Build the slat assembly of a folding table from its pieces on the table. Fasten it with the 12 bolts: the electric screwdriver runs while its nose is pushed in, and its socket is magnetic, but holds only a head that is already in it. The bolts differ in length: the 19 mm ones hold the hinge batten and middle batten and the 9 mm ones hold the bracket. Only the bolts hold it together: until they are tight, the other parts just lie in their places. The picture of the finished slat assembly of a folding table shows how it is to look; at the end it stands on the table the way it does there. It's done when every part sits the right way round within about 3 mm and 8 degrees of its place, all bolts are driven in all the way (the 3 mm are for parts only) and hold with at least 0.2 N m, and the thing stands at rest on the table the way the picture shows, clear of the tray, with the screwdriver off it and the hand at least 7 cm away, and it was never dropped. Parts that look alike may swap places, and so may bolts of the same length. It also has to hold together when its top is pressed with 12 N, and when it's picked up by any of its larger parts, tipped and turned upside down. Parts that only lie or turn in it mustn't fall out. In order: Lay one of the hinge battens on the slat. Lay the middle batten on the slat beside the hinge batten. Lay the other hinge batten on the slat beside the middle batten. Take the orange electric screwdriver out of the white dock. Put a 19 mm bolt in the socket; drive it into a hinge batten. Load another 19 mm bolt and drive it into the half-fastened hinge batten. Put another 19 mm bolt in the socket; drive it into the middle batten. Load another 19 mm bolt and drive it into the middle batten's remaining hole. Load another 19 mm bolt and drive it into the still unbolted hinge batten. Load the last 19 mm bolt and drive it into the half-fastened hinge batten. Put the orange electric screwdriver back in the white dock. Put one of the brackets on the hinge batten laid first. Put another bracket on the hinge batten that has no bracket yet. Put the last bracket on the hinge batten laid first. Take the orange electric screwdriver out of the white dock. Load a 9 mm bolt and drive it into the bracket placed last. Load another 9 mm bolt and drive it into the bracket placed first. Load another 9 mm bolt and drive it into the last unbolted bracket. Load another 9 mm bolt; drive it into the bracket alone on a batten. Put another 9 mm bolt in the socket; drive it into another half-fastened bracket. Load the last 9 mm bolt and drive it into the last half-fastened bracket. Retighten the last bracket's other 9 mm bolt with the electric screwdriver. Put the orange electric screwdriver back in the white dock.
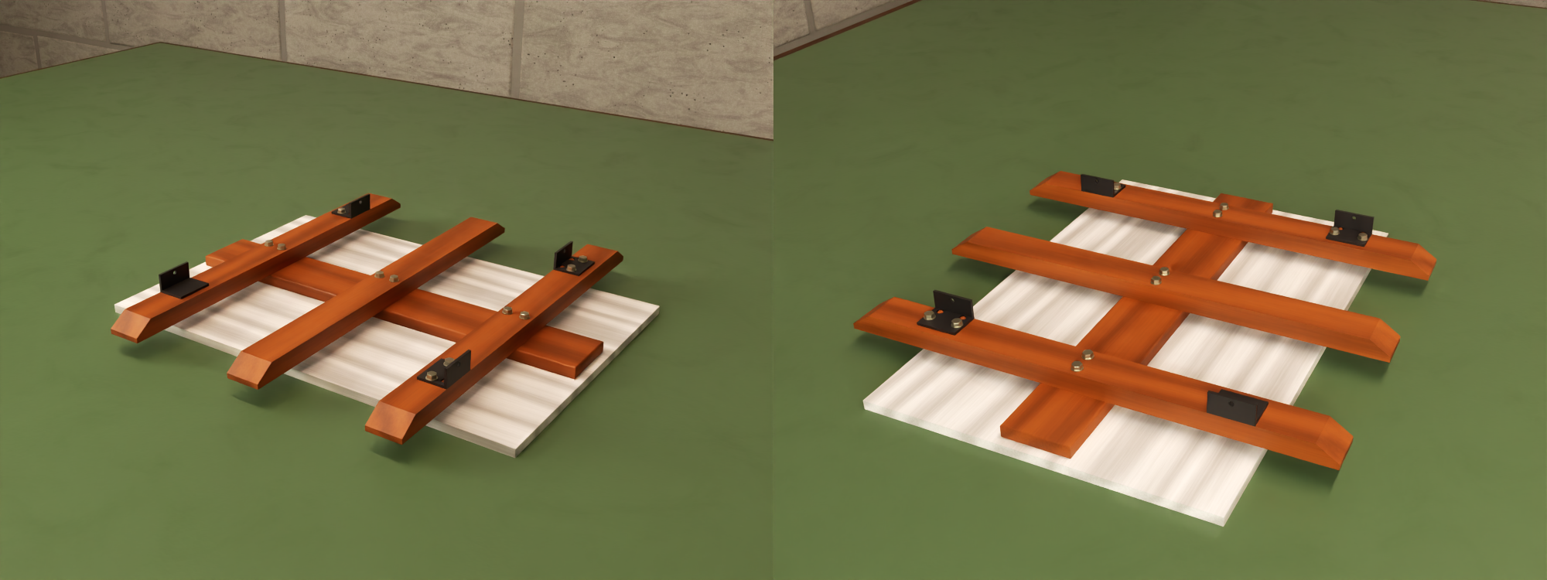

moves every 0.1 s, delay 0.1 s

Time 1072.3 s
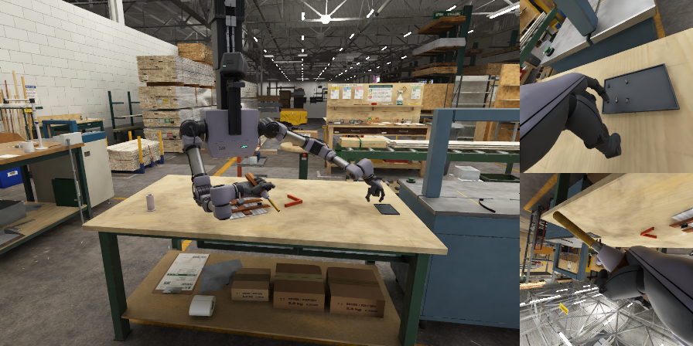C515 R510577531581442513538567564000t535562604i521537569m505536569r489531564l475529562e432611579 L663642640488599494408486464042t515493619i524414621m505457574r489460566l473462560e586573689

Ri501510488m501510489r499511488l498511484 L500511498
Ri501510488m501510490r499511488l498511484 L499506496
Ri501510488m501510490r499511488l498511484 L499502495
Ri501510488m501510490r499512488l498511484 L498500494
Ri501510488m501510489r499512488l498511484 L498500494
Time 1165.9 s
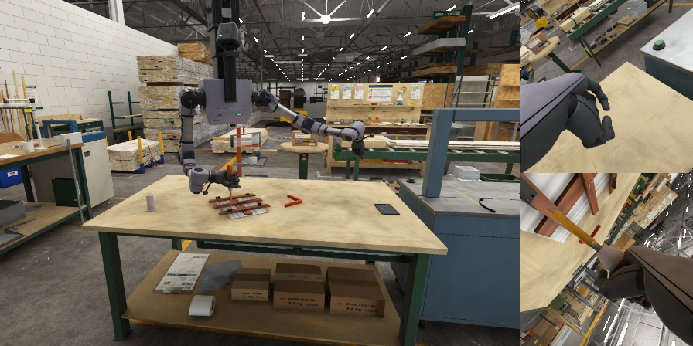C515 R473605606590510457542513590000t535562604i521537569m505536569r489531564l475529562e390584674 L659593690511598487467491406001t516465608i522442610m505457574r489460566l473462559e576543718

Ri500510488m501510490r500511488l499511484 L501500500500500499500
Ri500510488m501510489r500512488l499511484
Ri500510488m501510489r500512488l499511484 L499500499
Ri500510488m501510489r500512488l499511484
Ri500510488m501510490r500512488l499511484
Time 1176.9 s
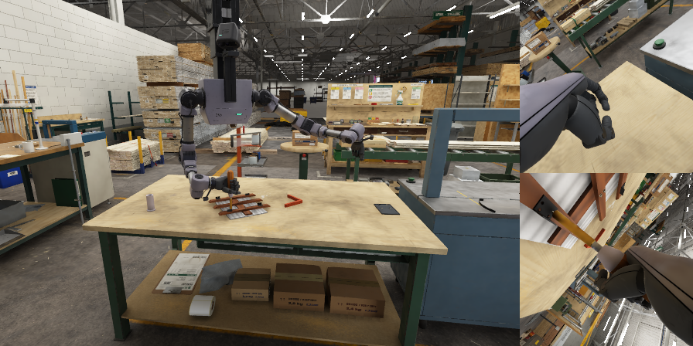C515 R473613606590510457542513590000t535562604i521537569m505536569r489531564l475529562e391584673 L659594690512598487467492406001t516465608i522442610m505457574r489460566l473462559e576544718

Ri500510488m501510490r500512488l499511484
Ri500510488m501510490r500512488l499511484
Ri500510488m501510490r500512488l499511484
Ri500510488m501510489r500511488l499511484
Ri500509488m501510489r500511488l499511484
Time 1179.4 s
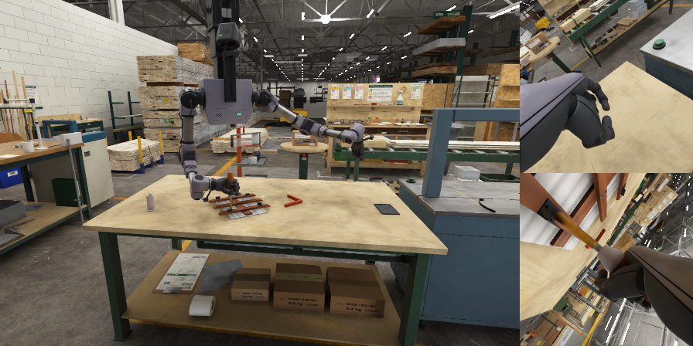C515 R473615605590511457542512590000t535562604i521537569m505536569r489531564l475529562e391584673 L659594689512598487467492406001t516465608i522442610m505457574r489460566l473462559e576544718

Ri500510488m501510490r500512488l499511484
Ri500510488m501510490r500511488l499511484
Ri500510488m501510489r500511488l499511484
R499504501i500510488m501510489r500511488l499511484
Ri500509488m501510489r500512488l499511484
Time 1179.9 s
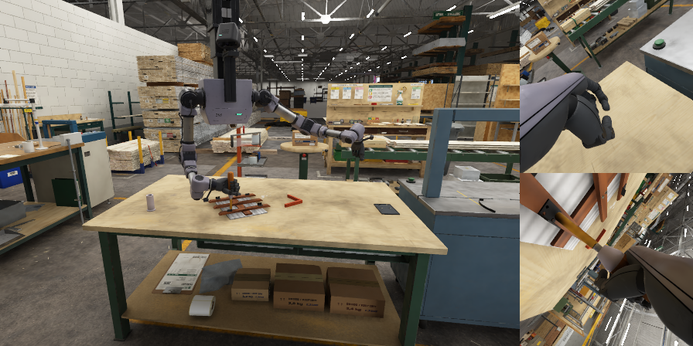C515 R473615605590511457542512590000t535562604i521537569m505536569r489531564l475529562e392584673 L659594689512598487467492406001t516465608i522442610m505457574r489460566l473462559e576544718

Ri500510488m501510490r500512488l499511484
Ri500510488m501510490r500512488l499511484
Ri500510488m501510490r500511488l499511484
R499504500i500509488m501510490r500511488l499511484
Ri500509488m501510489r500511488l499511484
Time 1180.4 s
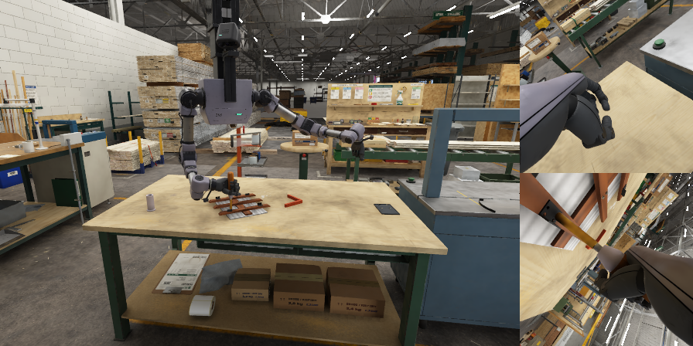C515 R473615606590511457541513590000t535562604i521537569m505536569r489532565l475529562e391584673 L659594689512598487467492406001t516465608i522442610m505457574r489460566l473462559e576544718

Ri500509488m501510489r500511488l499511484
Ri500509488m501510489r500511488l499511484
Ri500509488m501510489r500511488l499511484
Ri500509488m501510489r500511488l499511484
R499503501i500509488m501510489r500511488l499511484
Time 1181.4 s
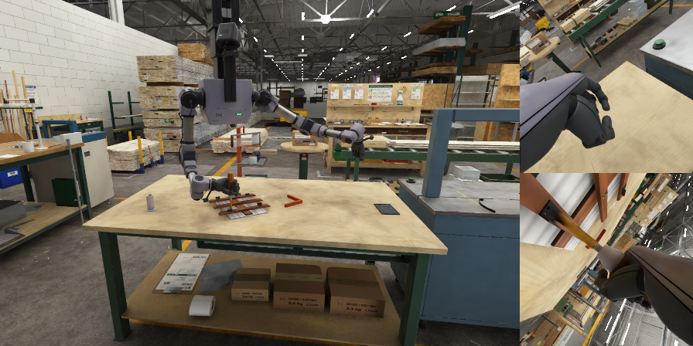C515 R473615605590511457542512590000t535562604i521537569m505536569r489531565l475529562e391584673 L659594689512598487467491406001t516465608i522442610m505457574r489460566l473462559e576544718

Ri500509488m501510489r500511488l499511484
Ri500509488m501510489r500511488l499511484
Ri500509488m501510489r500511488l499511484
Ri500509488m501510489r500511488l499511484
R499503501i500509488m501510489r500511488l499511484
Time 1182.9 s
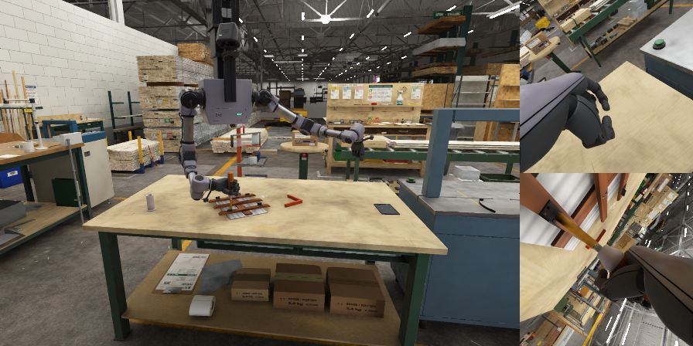C515 R473615605590511457542512590000t535562604i521537569m505536569r489531564l475529562e391584673 L659594689512598487467492406001t516465608i522442610m505457574r489460566l473462559e576544718

Ri500509488m501510489r500512488l499511484
Ri500509488m501510489r500512488l499511484
Ri500509488m501510489r500512488l499511484
Ri500509488m501510489r500512488l499511484
Ri500509488m501510489r500512488l499511484
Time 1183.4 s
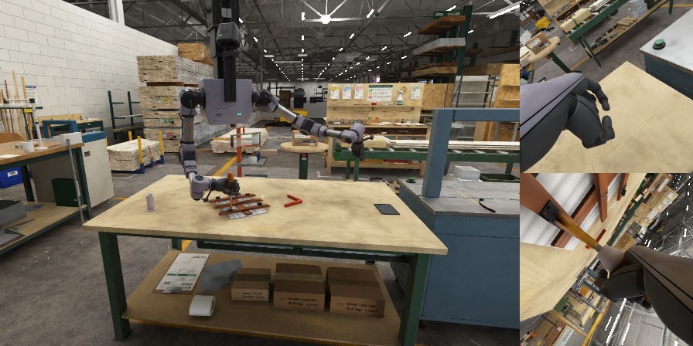C515 R473615605590511457542512590000t535562604i521537569m505536569r489531564l475529562e391584673 L659594689512598487467492406001t516465608i522442610m505457574r489460566l473462559e576544718

Ri500509488m501510489r500512488l499511484
Ri500509488m501510489r500512488l499511484
Ri500509488m501510489r500512488l499511484
R499503501498500499500i500509488m501510489r500512488l499511484
R499500504496500499500i500509488m501510490r500512488l499511484
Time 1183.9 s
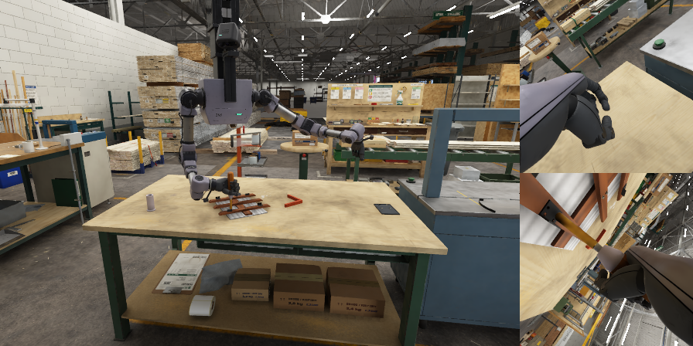C515 R473615605590511457542512590000t535562604i521537569m505536569r489531564l475529562e391584673 L659594689512598487467492406001t516465608i522442610m505457574r489460566l473462559e576544718

R499497507492500499500i500509488m501510490r500512488l499511484
R499496512487499498500i500509488m501510490r500512488l499511484
R498497517483499497500i500509488m501510489r500512488l499511484
R497499520480500497500i500509488m501510489r500512488l499511484
R497501520479500497500i500509488m501510489r500512488l499511484
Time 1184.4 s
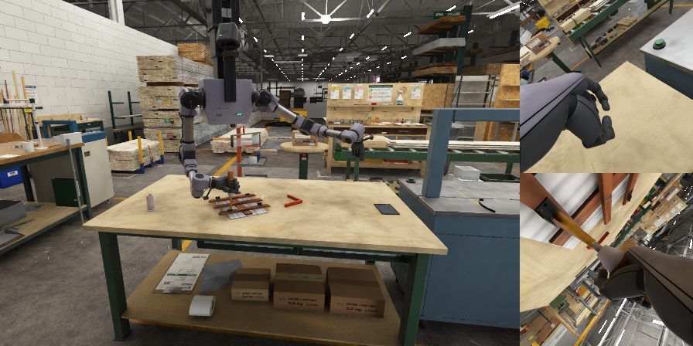C515 R473613610590503456542525587000t535562604i521537569m505536569r489531564l475529562e390583679 L659594690512598487467492406001t516465608i522442610m505457574r489460566l473462559e576544718

R497502520479499497500i500509488m501510489r500512488l499511484
R497503518480499498500i500509488m501510489r500512488l499511484
R498503515484500498500i500509488m501510490r500512488l499511484
R498503510488500498500i500509488m501510489r500512488l499511484
R498501506i500509488m501510489r500512488l499511484
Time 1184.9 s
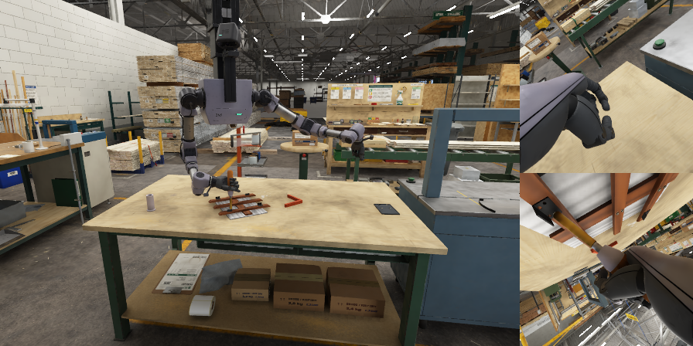C515 R472613620590485458543549575000t535562604i521537569m505536569r489531564l475529562e389580691 L659594690512598487467492406001t516465608i522442610m505457574r489460566l473462559e576544718

R499498503i500509488m501510489r500512488l499511484
R500494503499499500500i500509488m501510490r500512488l499511484
R500492503i500509488m501510490r500512488l499511484
R500494503i500509488m501510490r500512488l499511484
Ri500509488m501510489r500512488l499511484
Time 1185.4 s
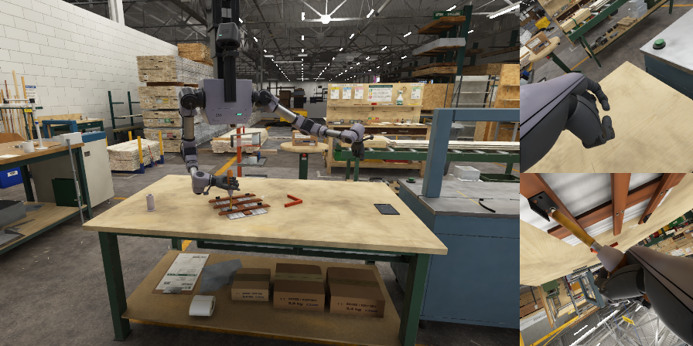C515 R471611623590482459544553573000t535562604i521537569m505536569r489531564l475529562e389579694 L659594689512598487467492406001t516465608i522442610m505457574r489460566l473462559e576544718

Ri500509488m501510489r500512488l499511484
R500499499i500509488m501510489r500512488l499511484
Ri500509488m501510490r500512488l499511484
Ri500509488m501510490r500512488l499511484
Ri500509488m501510490r500512488l499511484
Ri500509488m501510489r500512488l499511484
Ri500509488m501510489r500512488l499511484
Ri500509488m501510489r500512488l499511484
Ri500509488m501510489r500512488l499511484
Ri500509488m501510490r500512488l499511484
Ri500509488m501510490r500512488l499511484
Ri500509488m501510490r500512488l499511484
Ri500509488m501510489r500512488l499511484
Ri500509488m501510489r500512488l499511484
Ri500509488m501510489r500512488l499511484
Ri500509488m501510490r500512488l499511484
Ri500509488m501510490r500512488l499511484
Ri500509488m501510490r500512488l499511484
Ri500509488m501510489r500512488l499511484
Ri500509488m501510489r500512488l499511484
Ri500509488m501510489r500512488l499511484
Ri500509488m501510489r500512488l499511484
Ri500509488m501510490r500512488l499511484
Ri500509488m501510490r500512488l499511484
Ri500509488m501510490r500512488l499511484
Ri500509488m501510489r500512488l499511484
Ri500509488m501510489r500512488l499511484
Ri500509488m501510489r500512488l499511484
Ri500509488m501510490r500512488l499511484
Ri500509488m501510490r500512488l499511484
Ri500509488m501510490r500512488l499511484
Ri500509488m501510489r500512488l499511484
Ri500509488m501510489r500512488l499511484
Ri500509488m501510489r500512488l499511484
Ri500509488m501510489r500512488l499511484
Ri500509488m501510490r500512489l499511484
Ri500509488m501510490r500512489l499511484
Ri500509488m501510490r500512488l499511484
Ri500509488m501510489r500512488l499511484
Ri500509488m501510489r500512488l499511484
Ri500509488m501510489r500512488l499511483
Ri500509488m501510489r500512488l499511483
Ri500509488m501510489r500512488l499511484
Ri500509488m501510490r500512488l499511484
Ri500509488m501510490r500512488l499511484
Ri500509488m501510490r500512488l499511484
Ri500509488m501510489r500512488l499511484
Ri500509488m501510489r500512488l499511484
Ri500509488m501510489r500512488l499511484
Ri500509488m501510490r500512488l499511484
Ri500509488m501510490r500511488l499511484
Ri500509488m501510490r500511488l499511484
Ri500509488m501510489r500511488l499511484
Ri500509488m501510489r500512488l499511484
Ri500509488m501510489r500512488l499511484
Ri500509488m501510490r500512488l499511484
Ri500509488m501510490r500512488l499511484
Ri500509488m501510490r500512488l499511484
Ri500509488m501510489r500512488l499511484
Ri500509488m501510489r500512488l499511484
Ri500509488m501510489r500512488l499511484
Ri500509488m501510490r500512488l499511484
Ri500509488m501510490r500512488l499511484
Ri500509488m501510490r500511488l499511484
Ri500509488m501510489r500511488l499511484
Ri500509488m501510489r500511488l499511484
Ri500509488m501510489r500512488l499511484
Ri500509488m501510490r500512488l499511484
Ri500509488m501510490r500512488l499511484
Ri500509488m501510490r500512488l499511484
Ri500509488m501510490r500512488l499511484
Ri500509488m501510489r500511488l499511484
R500497500i500509488m501510489r500511488l499511484
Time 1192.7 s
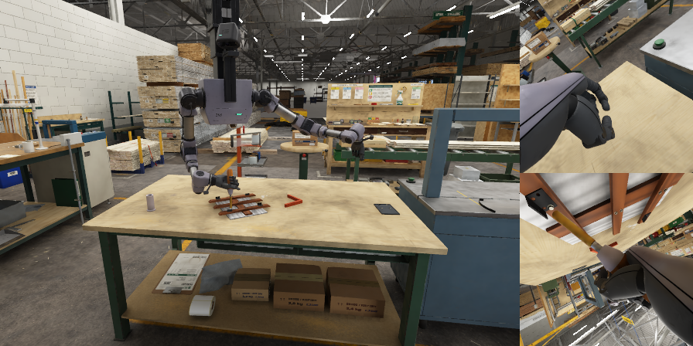C515 R471611623590482460544553573000t535562604i521537569m505536569r489531564l475529562e389579694 L659594689512598487467492406001t516465608i522442610m505457574r489460566l473462559e576544718

R501485500i500509488m501510489r500512488l499511484
R503471498499499500500i500509488m501510490r500512488l499511484
R509461489497497498500i500509488m501510490r500512488l499511484
R514456478495495495500i500509488m501510490r500511488l499511484
R518454471493493494500i500509488m501510490r500511488l499511484
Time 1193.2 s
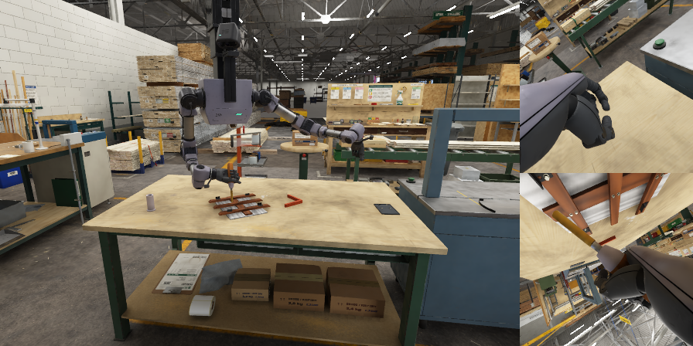C515 R473599621590479462543554572000t535562604i521537569m505536569r489531564l475529562e389579694 L659594690512598487467492406001t516465608i522442610m505457574r489460566l473462559e576544718

R519455470492492494500i500509488m501510489r500512488l499511484
R520456469492492493500i500509488m501510489r500512488l499511484
R520456468492492493500i500509488m501510490r500512488l499511484
R519456467492492493500i500509488m501510490r500511488l499511484
R518457468492492494500i500509488m501510490r500511488l499511484
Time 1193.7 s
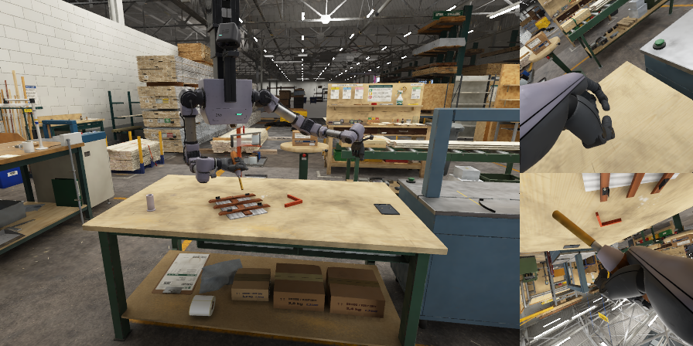C515 R483575606590463479541559570000t535562604i521537569m505536569r489531564l475529562e398584674 L659594690512598487467492406001t516465608i522442610m505457574r489460566l473462559e576544718

R518458468492492494500i500509488m501510490r500511488l499511484
R519458468492492494500i500510488m501510490r500512488l499511484
R519457468492493493500i500510488m501510489r500512488l499511484
R519456470493493493500i500509488m501510489r500512488l499511484
R519457469493493494500i500509488m501510489r500512488l499511484
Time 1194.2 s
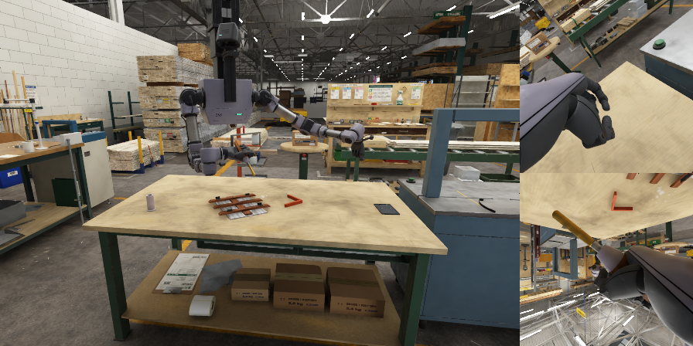C515 R492554590587450497539564567000t535562604i521537569m505536569r489531564l475529562e411582648 L659594689512598487467492406001t516465608i522442610m505457574r489460566l473462559e576544718

R519457467492493494500i500509488m501510490r500512488l499511484
R516464471493494495500i500510488m501510490r500512488l499511484
R513473479495495496500i500510488m501510490r500512488l499511484
R507485489i500510488m501510490r500512488l499511484
R503495496i500510488m501510490r500512488l499511484
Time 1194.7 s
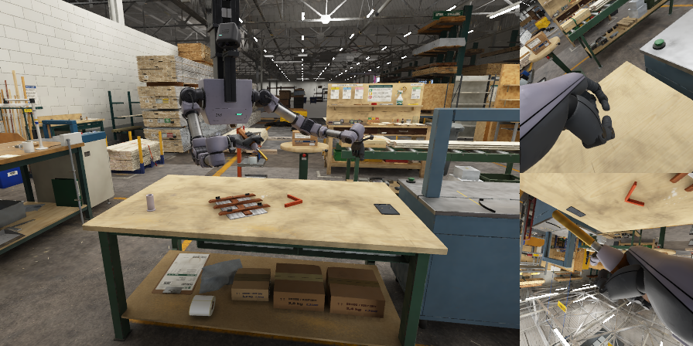C515 R500536577580442513538567564000t535562604i521537569m505536569r489531564l475529562e422572626 L659594689512598487467492406001t516465608i522442610m505457574r489460566l473462559e576544718

Ri500510488m501510490r500512488l499511484
R500500500i500510488m501510489r500511488l499511484
Ri500509488m501510489r500511488l499511484
Ri500510488m501510489r500512488l499511484 B501500500
Ri500510488m501510490r500512488l499511484 B508499498
Ri500510488m501510490r500512488l499511484 B522498494
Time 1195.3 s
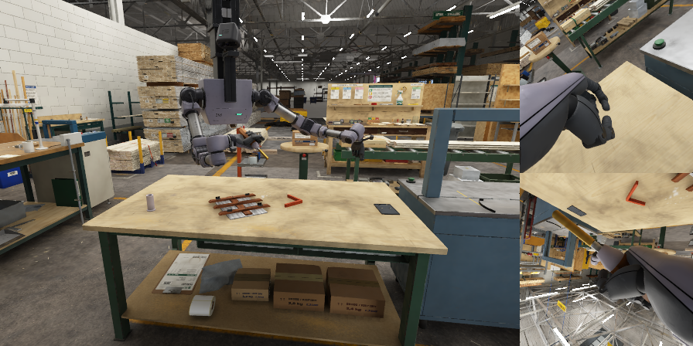C515 R501535577580442513538567564000t535562604i521537569m505536568r489531564l475529562e423571624 L659594689512598487467492406001t516465608i522442610m505457574r489460566l473462559e576544718

Ri500510488m501510490r500512488l499511484 B538497491
Ri500510488m501510490r500512488l499511484 B551496488
Ri500510488m501510490r500512488l499511484 B557495486
Ri500510488m501510490r500512488l499511484 B561495484
Ri500510488m501510489r500512488l499511484 B557495486
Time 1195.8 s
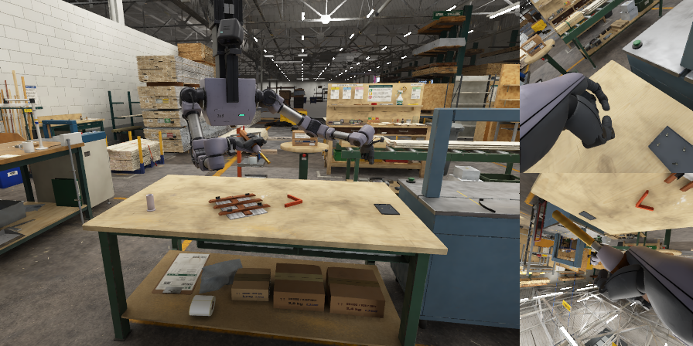C515 R502535553581442509541567562000t535562604i521537569m505536569r489531564l475529562e426571607 L665594660512598486463492407001t516465608i522442610m505457574r489460566l473462559e582544695

Ri500510488m501510489r500512488l499511484 B548496488
Ri500510488m501510489r500512488l499511484 B536497491
Ri500510488m501510490r500512488l499511484 B519499495
R500501503500500501500i500510488m501510490r500512488l499511484
Ri500510488m501510490r500512488l499511484
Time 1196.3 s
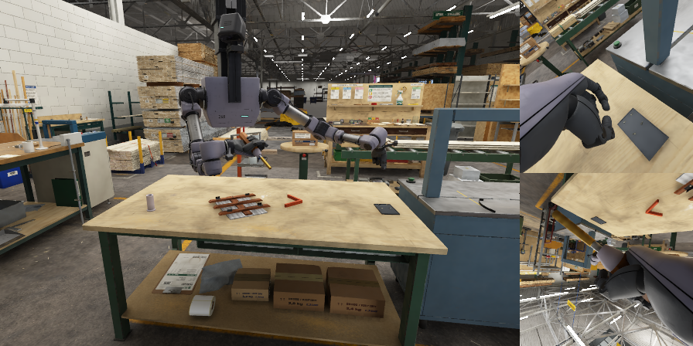C515 R503535532581442507543567561000t535562604i521537569m505536569r489531564l475529562e429571586 L669594633511598486460492409001t516465608i522442610m505457574r489460566l473462559e588544668

Ri500510488m501510490r500512488l499511484
Ri500510488m501510490r500512488l499511484
Ri500510488m501510490r500512488l499511484
Ri500510488m501510489r500512488l499511484
R500499500i500510488m501510489r500512488l499511484
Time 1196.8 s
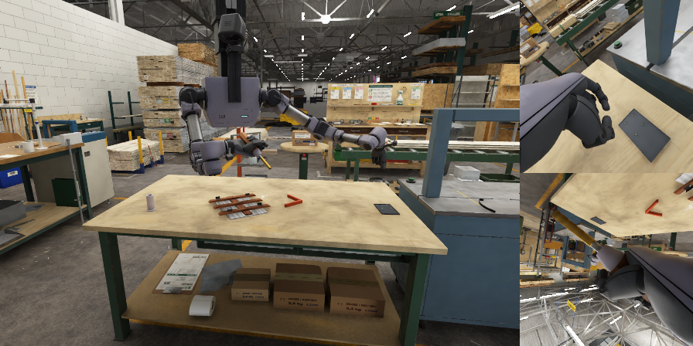C515 R503535534581442507543567561000t535562604i521537569m505536569r489531564l475529562e429571586 L669594635511598486460492409001t516465608i522442610m505457574r489460566l473462559e588544669

Ri500510488m501510490r500512488l499511484
Ri500510488m501510490r500512488l499511484
Ri500510488m501510490r500512488l499511484
Ri500510488m501510490r500512488l499511484
R500501500i500510488m501510490r500512488l499511485 L500501500
R500505500i500510488m501510489r500512488l499511485e500506500 L500506500
R500512500i500510488m501510489r500512488l499511484e500513500 L500513500e500513500
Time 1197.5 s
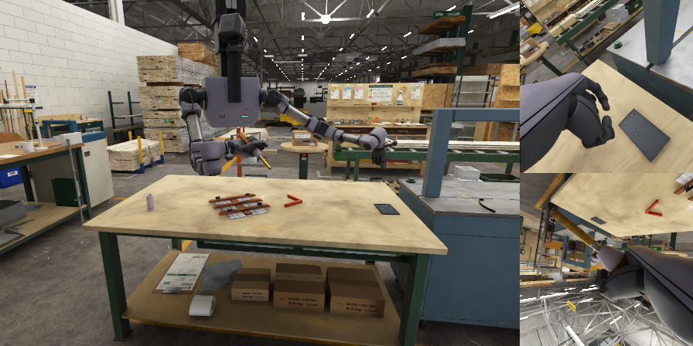C515 R503536534581442507543567561000t535562604i521537569m505536569r489531564l475529562e429571586 L669595634511598486460492409001t516465608i522442610m505457574r489460566l473462559e588544668

R500518500i500510488m501510489r500511488l499511484e500520499 L500519500e500520500
R500522500i500510488m501510490r500511488l499511484e500524499 L500523499e500524500
R501527500i500510488m501510490r500512488l499511484e500529499 L500528499e500529500
R501532500i500510488m501510490r500512488l499511484e500533499 L500533500e500533501
R500534500i500510488m501510489r500512488l499511484e501538499 L500535500e501536501
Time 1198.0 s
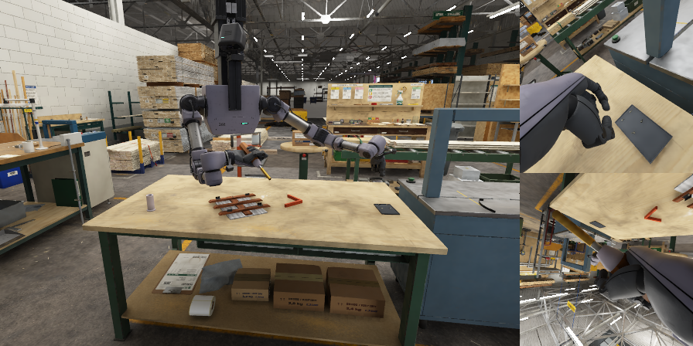C515 R503547534581442507543567561000t535562604i521537569m505536569r489531564l475529562e428581587 L669607634511598486460491409001t516465608i522442610m505457574r489460566l473462559e588554668

R500536499i500510488m501510489r500512488l499511484e501542498 L500537500e502540502
R500536499i500510488m501510489r500512488l499511484e502546496 L500536499e504543504
R501535499i500510488m501510490r500512488l499511484e502550495 L500535499e505545505
R501532500i500510488m501510490r500512488l499511484e503552493 L501533499e507545506
R501528499i500510488m501510490r500512488l499511484e504552492 L501530499e508543508
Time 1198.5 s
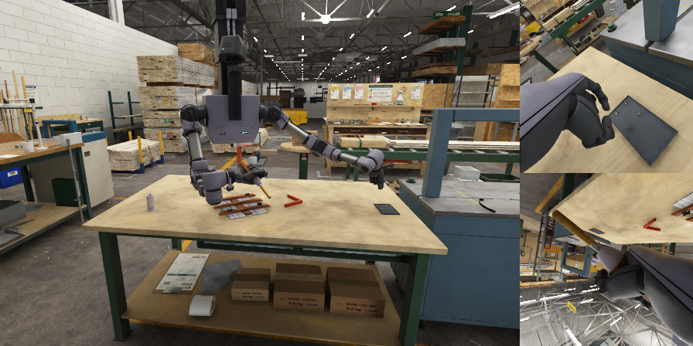C515 R503566534581442507543567561000t535562604i521537569m505536569r489531564l475529562e428594588 L669625635511598486460491409001t516465608i522442610m505457574r489460566l473462559e586569667

R500523499i500510488m501510490r500512488l499511484e504550491 L501524499e510540509
R500518499i500510488m501510489r500512488l499511484e504545491 L501518499e510535510
R500512500i500510488m501510489r500512488l499511484e504539491 L502512499e510529509
Ri500510488m501510489r500512488l499511484e504529492 Le509520508
Ri500510488m501510490r500512488l499511484e504520493 Le507513507
